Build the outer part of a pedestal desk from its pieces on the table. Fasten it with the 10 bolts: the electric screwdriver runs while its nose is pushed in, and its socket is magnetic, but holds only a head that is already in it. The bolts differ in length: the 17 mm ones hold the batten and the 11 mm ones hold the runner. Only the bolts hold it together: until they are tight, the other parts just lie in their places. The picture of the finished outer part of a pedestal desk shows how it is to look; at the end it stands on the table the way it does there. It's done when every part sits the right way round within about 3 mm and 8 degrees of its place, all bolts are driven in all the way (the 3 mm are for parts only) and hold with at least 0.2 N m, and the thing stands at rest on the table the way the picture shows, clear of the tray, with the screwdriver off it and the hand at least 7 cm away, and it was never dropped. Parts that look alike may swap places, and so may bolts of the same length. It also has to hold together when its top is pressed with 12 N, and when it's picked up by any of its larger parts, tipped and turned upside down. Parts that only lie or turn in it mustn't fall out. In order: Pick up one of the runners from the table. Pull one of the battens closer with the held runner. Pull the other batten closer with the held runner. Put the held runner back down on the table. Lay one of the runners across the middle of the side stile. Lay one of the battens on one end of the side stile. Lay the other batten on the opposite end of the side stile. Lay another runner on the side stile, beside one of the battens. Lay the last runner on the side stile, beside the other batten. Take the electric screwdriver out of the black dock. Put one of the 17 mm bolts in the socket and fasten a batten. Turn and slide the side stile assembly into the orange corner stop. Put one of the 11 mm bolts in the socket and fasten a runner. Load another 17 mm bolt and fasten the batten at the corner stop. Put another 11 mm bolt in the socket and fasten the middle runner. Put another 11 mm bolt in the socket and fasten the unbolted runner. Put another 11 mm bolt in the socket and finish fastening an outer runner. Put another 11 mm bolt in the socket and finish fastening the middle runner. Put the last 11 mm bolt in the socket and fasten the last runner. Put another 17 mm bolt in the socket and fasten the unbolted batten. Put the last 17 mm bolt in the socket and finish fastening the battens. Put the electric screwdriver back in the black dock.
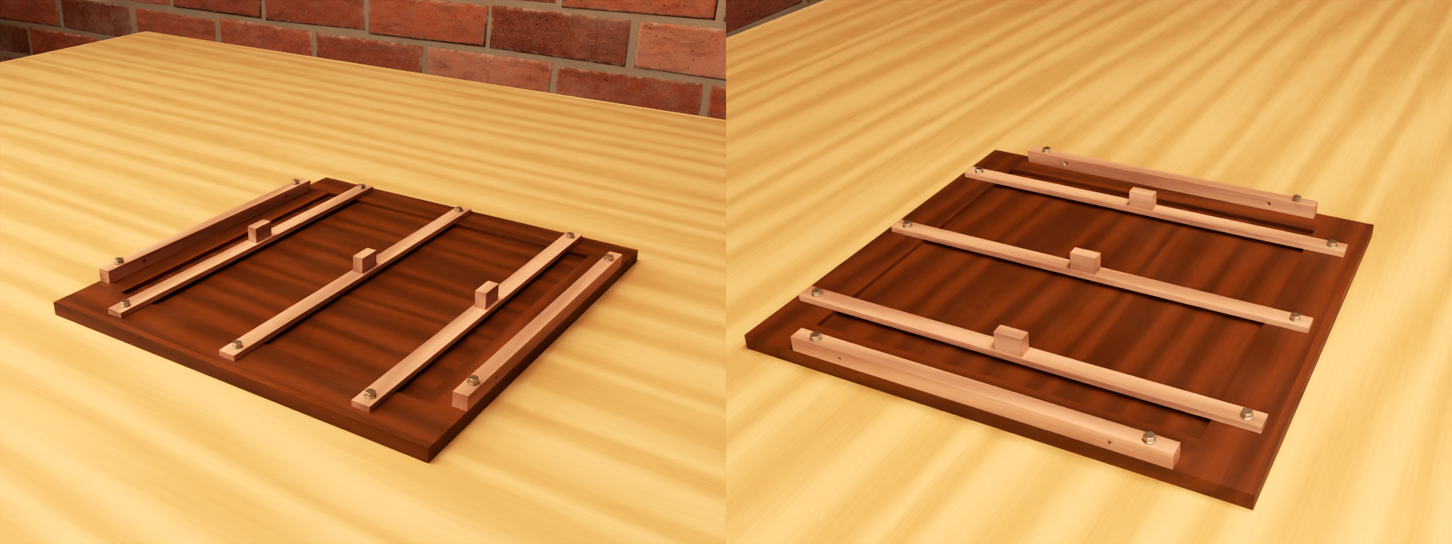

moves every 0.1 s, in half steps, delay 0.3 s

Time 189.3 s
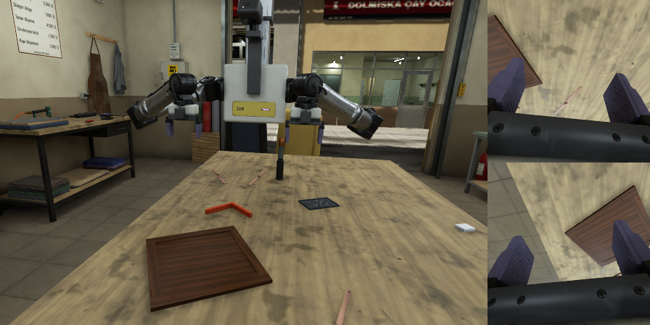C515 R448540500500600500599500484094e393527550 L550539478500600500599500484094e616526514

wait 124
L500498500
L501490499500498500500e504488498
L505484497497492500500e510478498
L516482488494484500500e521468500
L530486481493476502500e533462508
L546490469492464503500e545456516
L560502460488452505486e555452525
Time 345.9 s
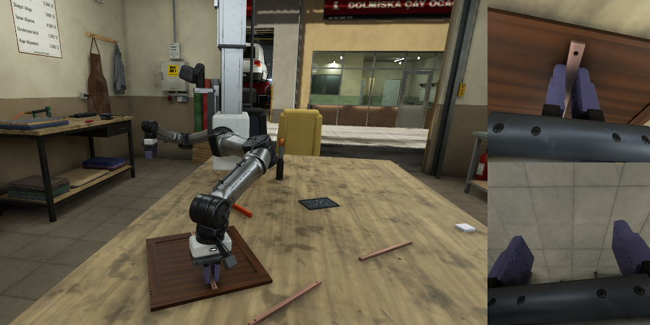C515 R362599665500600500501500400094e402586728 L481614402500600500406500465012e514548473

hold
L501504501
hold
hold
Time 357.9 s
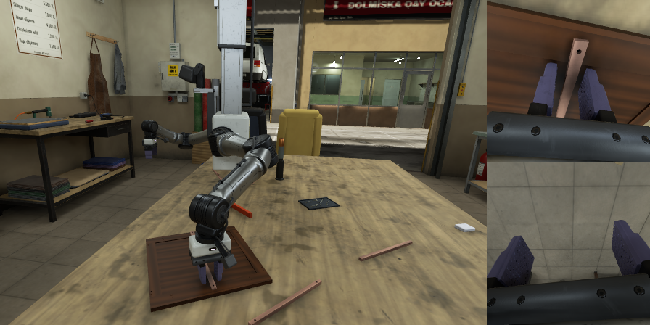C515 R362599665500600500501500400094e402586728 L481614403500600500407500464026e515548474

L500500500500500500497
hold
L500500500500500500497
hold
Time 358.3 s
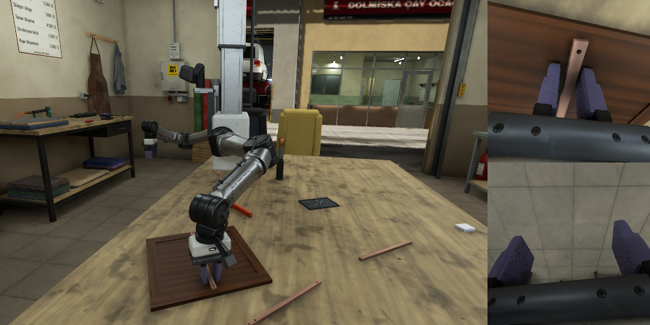C515 R362599665500600500501500400094e402586728 L481614403500600500407500464020e515548474

L500500500500500500497
hold
L500500500500500500497
hold
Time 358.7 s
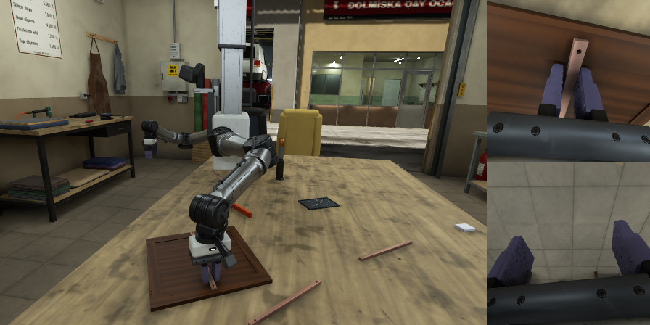C515 R362599665500600500501500400094e402586728 L481614403500600500407500464014e515548474

L499500501500500500497
hold
hold
hold
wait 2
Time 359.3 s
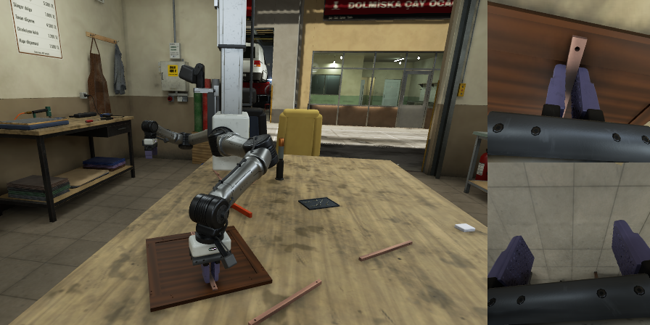C515 R362599665500600500501500400094e402586728 L481614403500600500406500465011e515548474

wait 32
L499500499
L499498499
hold
L500500500
L500500500
hold
hold
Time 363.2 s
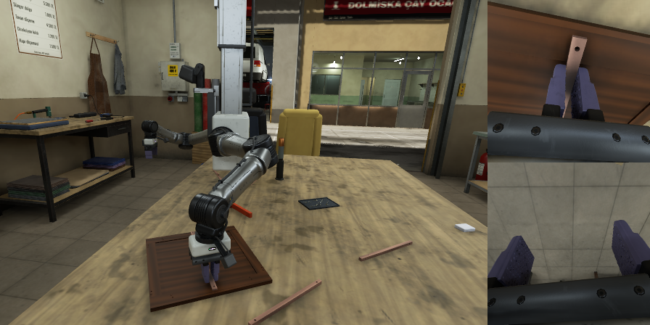C515 R362599665500600500501500400094e402586728 L481614403500600500406500465011e515548474

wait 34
L497498500
hold
L497500500
L499502501
L499504501
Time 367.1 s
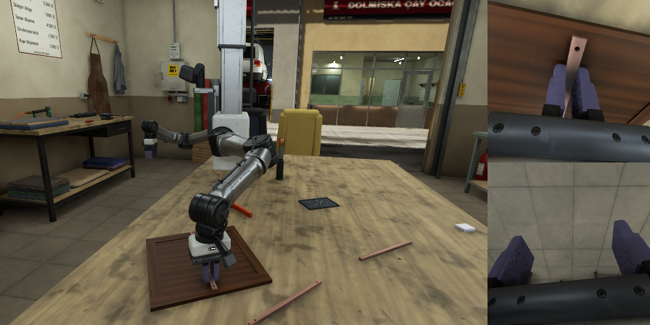C515 R362599665500600500501500400094e402586728 L481614403500600500406500465011e515548474

L499506501
L499506501
L499506501
hold
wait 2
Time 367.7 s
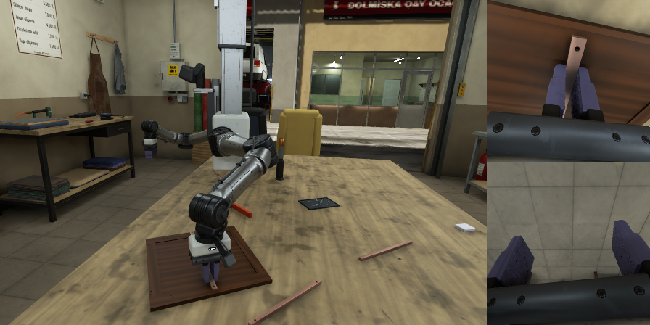C515 R362599665500600500501500400094e402586728 L481614403500600500407500464011e515548474

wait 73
L497504503500502500514
L497502503
L497500503
hold
hold
hold
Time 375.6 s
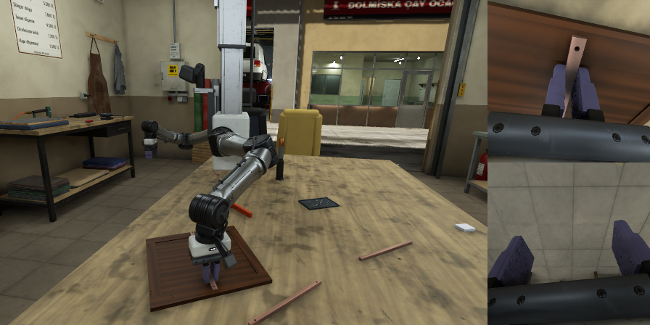C515 R362599665500600500501500400094e402586728 L481614403500600501406500465020e515548474

L501498499
L500494500
L500486497
L501474493
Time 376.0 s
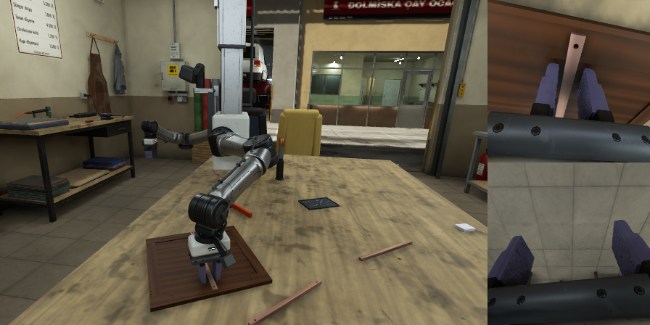C515 R362599665500600500501500400094e402586728 L481614403500600500406500465025e515548474

L505468486
L510470477
L511476472
L508482475
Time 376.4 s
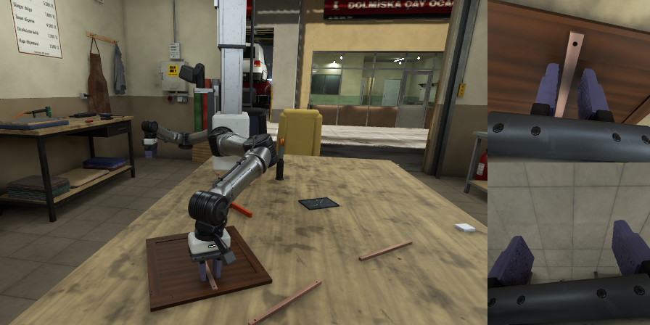C515 R362599665500600500501500400094e402586728 L481610402500600500406500465025e514546474

L506490484
L502496491
hold
hold
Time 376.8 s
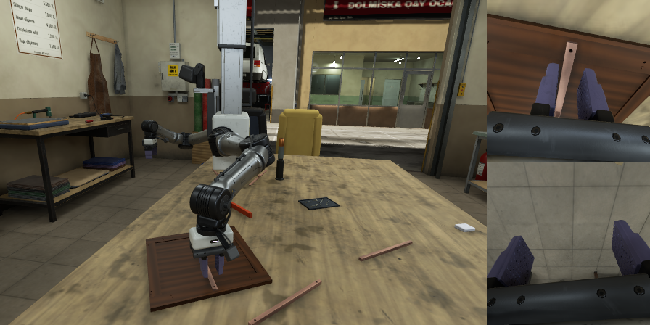C515 R362599665500600500501500400094e402586728 L483606397500600501406500465025e511547472

hold
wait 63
L499500504
L495500512
L492500525
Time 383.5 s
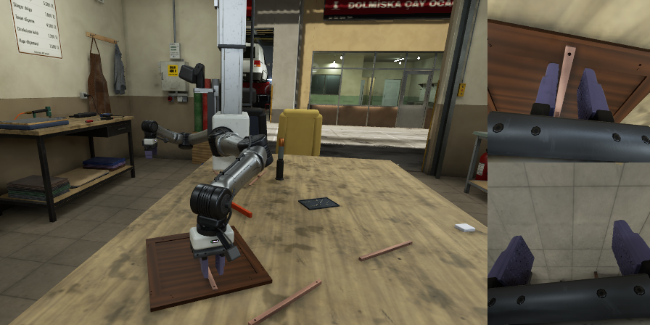C515 R362599665500600500501500400094e402586728 L483605396500600500406500465025e510547472

L485500541
L479502557
L473502570
L471502578
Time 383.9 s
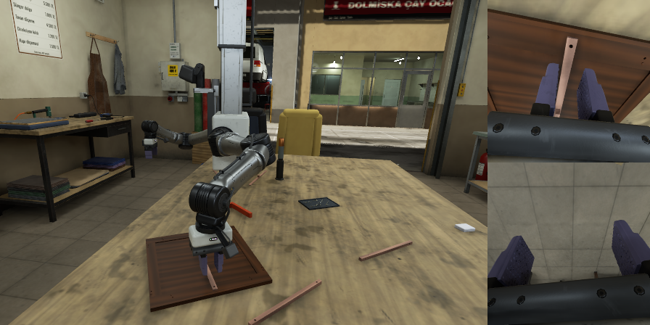C515 R362599665500600500501500400094e402586728 L481605401500600500406500465025e515545474

L470502583
L470504583
L471504581
L471502581
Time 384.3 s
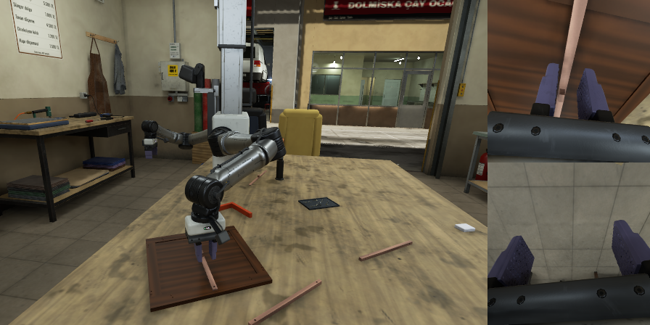C515 R362599665500600500501500400094e402586728 L475606417500600500406500465025e523541479

L469502580
L469504574
L474502565
L479500554
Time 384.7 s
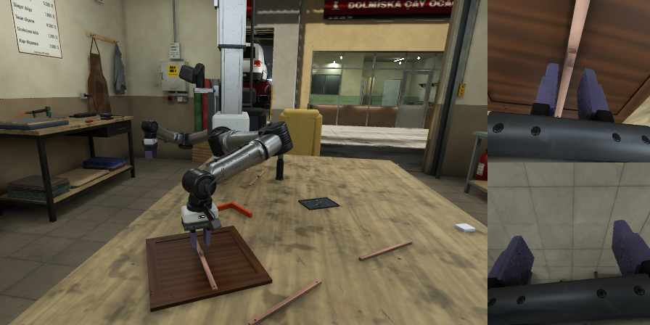C515 R362599665500600500501500400094e402586728 L469606433500600500406500465025e529537484

L487500536
L493500520
hold
hold
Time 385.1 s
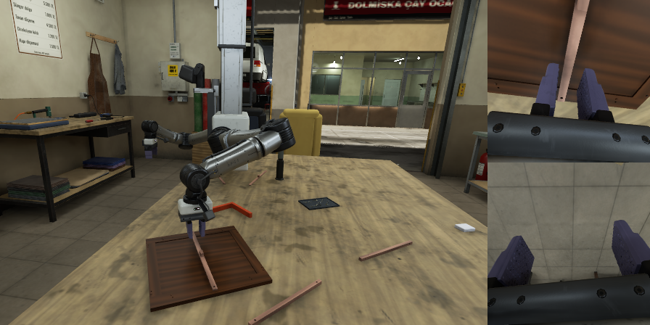C515 R362599665500600500501500400094e402586728 L465607445500600500406500465025e530534485

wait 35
L500502503
L499510507
L498518511
L498526514
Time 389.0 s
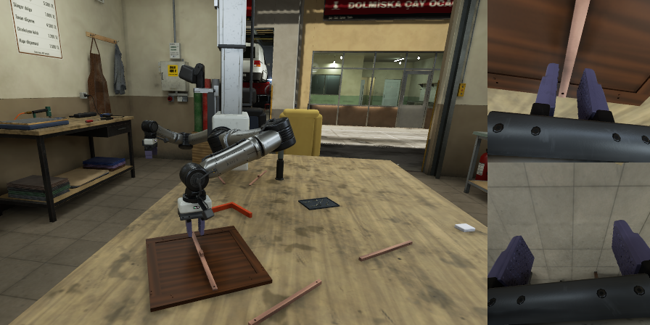C515 R362599665500600500501500400094e402586728 L465607445500600500406500465025e530534485

L499526513
L501522508
L502516504
L501510501
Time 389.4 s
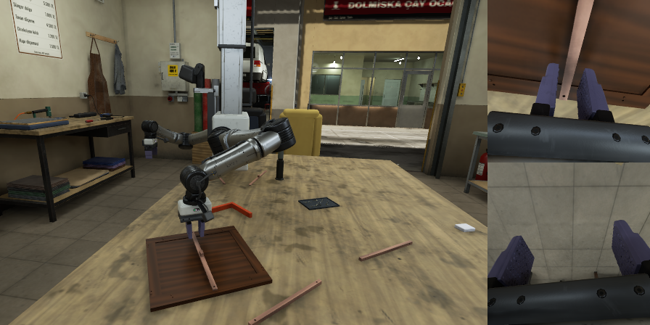C515 R362599665500600500501500400094e402586728 L464611448500600500406500465025e530535485

L504506501
hold
L504500501
hold
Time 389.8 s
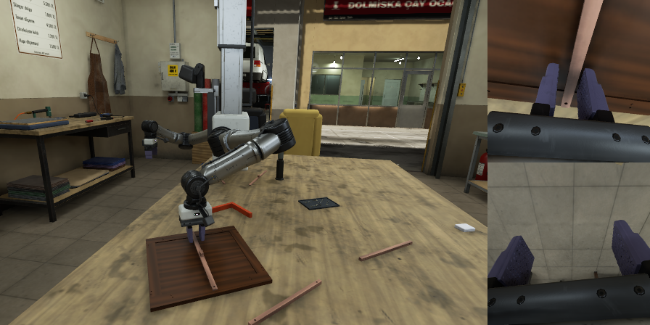C515 R362599665500600500501500400094e402586728 L465614449500600500406500465025e530535485

L503500500
hold
L501500501
hold
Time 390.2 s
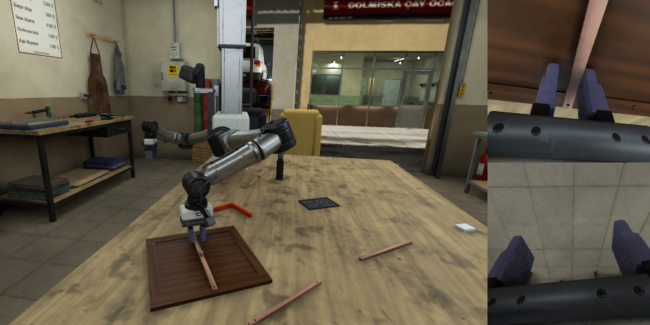C515 R362599665500600500501500400094e402586728 L465614449500600500406500465025e530535485

hold
hold
hold
hold
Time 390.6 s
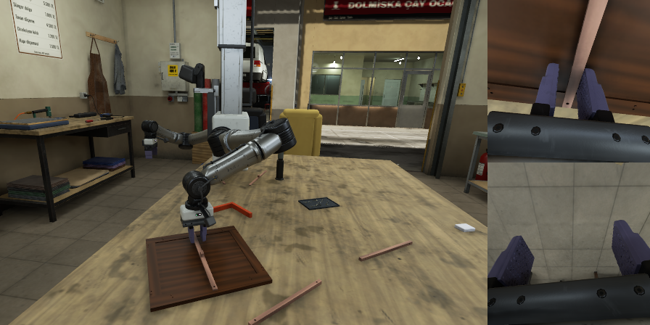C515 R362599665500600500501500400094e402586728 L466614449500600500406500465025e530535485

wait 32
L499498499
L497496497
L494488498
L493476499
L494468498
L499468499
L500478500
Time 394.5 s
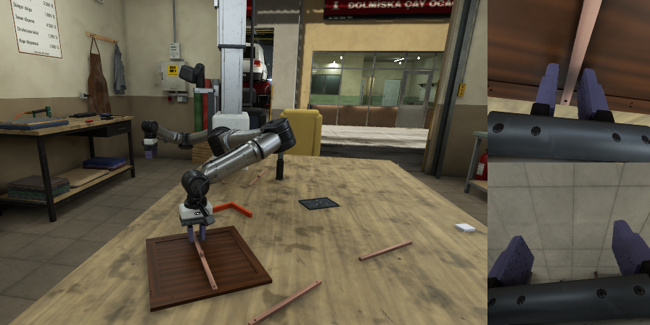C515 R362599665500600500501500400094e402586728 L465611449500600500406500465025e530534485

hold
hold
L500500500
hold
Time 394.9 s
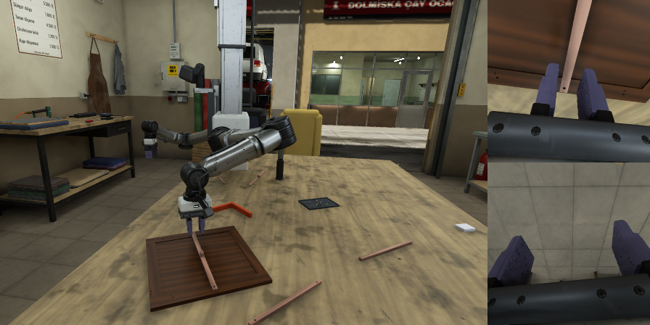C515 R362599665500600500501500400094e402586728 L464607448500600500406500465025e531533486

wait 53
L500496500
L499488499500498500500e504504501
L502480494
L506474484501496501500
L511470470503492503504
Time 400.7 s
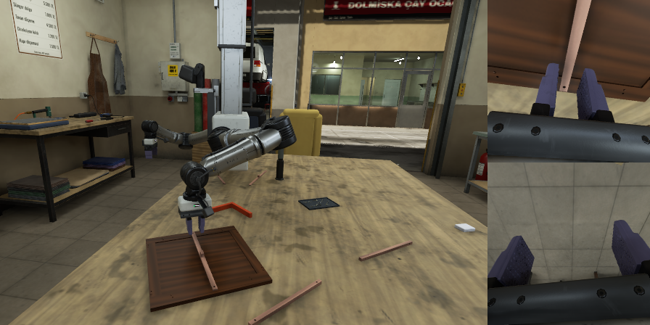C515 R362599665500600500501500400094e402586728 L464606448500600500406500465025e531533486

L515468449502490504500
L519472434502488504517
L522480421503486505500
L526486413504484504528
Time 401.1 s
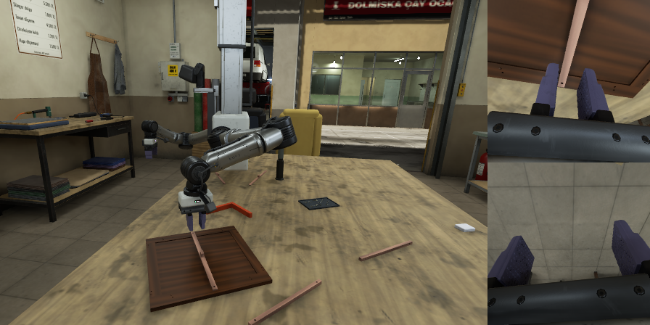C515 R362599665500600500501500400094e402586728 L466600442498600501408499460025e531533487

L530490412504484504500
L533492412504482504515
L536496411505480507500
L539500414506478505500
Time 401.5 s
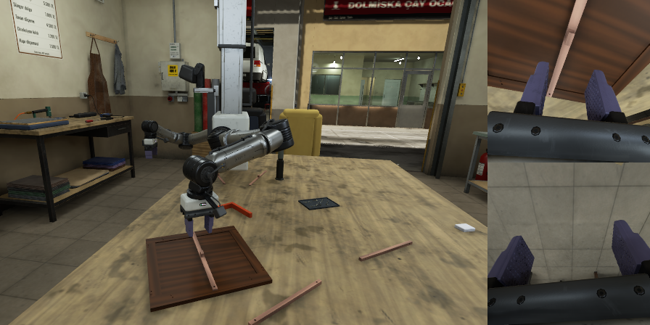C515 R362599665500600500501500400094e402586728 L472596425495600505413498451054e527536483

L545506419507476507500
L548512428509472508500
L554520439510468506500
L557526454512468505500
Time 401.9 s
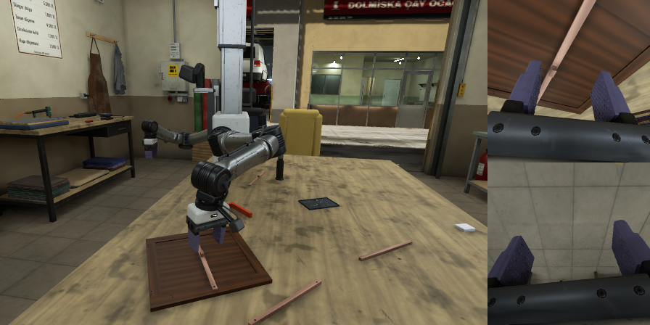C515 R362599665500600500501500400094e402586728 L480596408489599509422497438060e519541477

L552526471510472506500
L542522486509478505500
L528518495506484502500
L516512500503490500500
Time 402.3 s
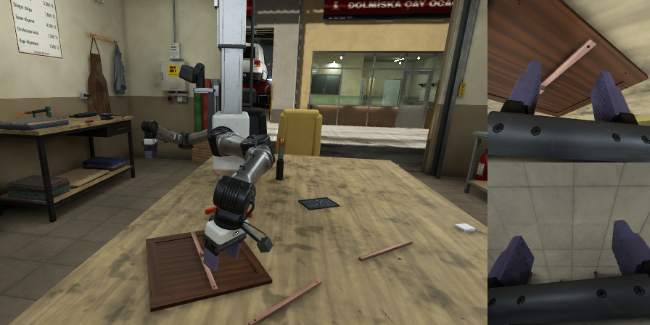C515 R362599665500600500501500400094e402586728 L490600398481597513437498422060e511549472

L507506501
hold
hold
hold
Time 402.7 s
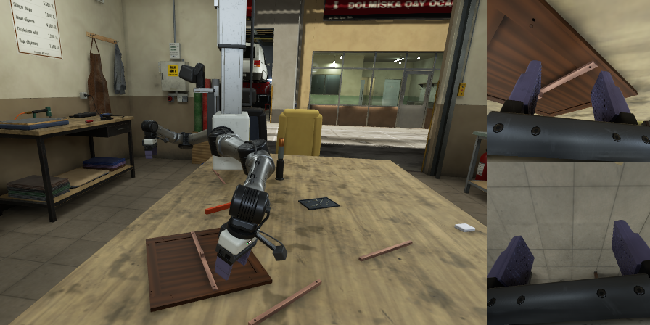C515 R362599665500600500501500400094e402586728 L494603398479597515444500417060e510551472

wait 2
B497500506
B490502521
B481504539
B475505551
B474506552
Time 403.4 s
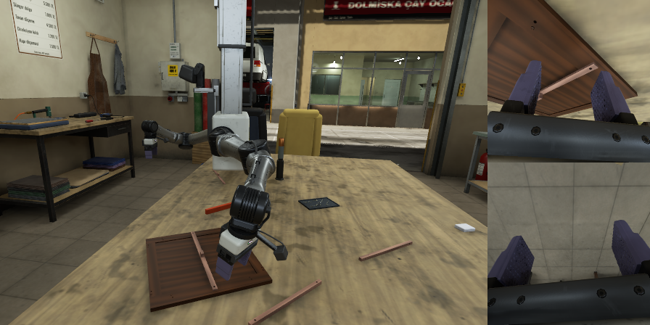C515 R362599664500600500502500400094e401586726 L497603398479597514444500417060e515551472

B479506542
B489503523
hold
hold
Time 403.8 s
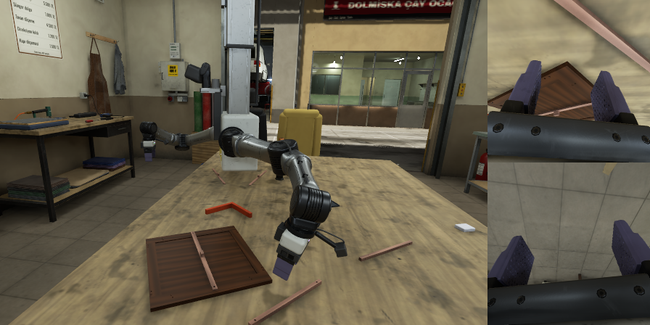C515 R368600644501600500516500401094e397586711 L539603399477597511457500410060e545551476

hold
hold
hold
hold
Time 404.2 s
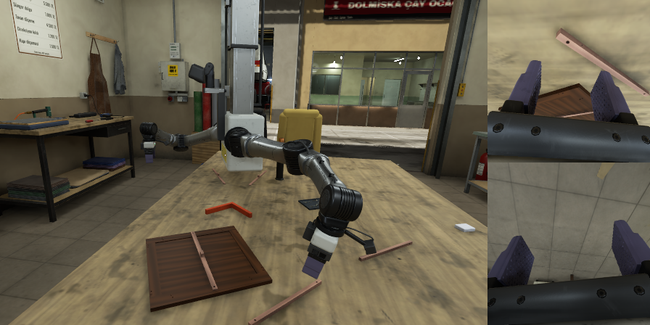C515 R367599642500600500518500402094e397586710 L543603401476597511459500409060e547551476

hold
hold
hold
hold
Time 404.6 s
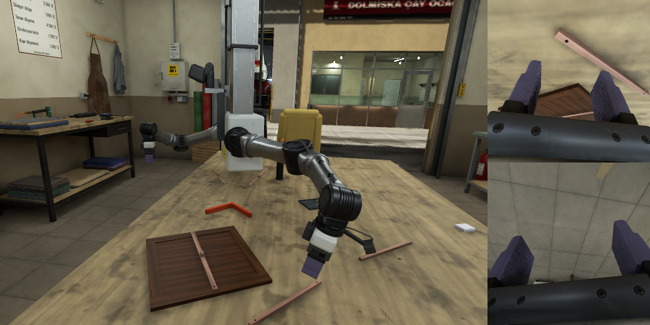C515 R368599642500600500518500402094e397586710 L544603400477597511459500409060e547551476

hold
hold
hold
L500502500
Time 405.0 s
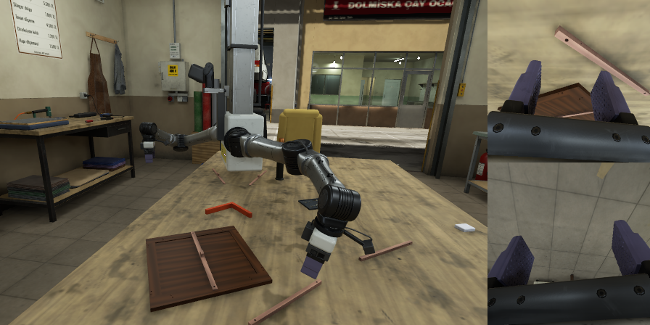C515 R368599642500600500518500402094e397586710 L544603400477597511459500409060e547551476

L501506499
L501510499
L501514499
L501518499
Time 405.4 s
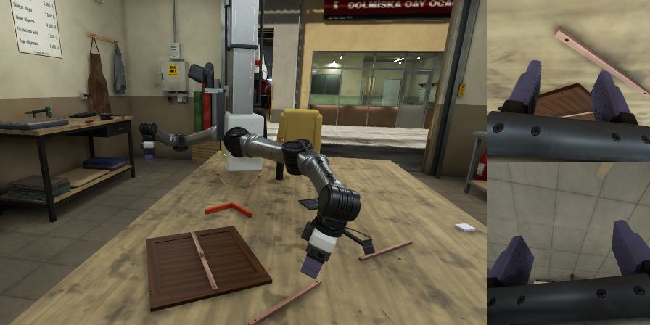C515 R368599642500600500518500402094e397586710 L544603400477597511459500409060e547552476

L501520499
L501518499
L501514499
L501510499
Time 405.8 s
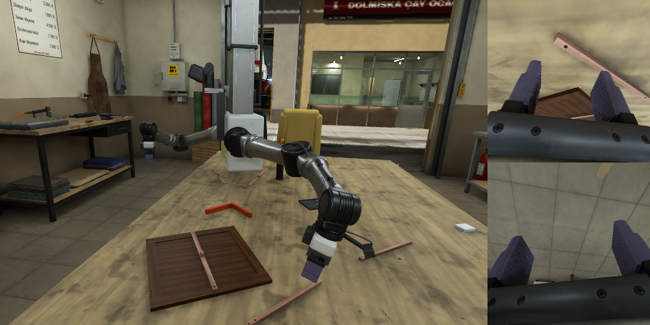C515 R368599642500600500518500402094e397586710 L545607400477597511459500409060e546554475

hold
L500502500
hold
hold
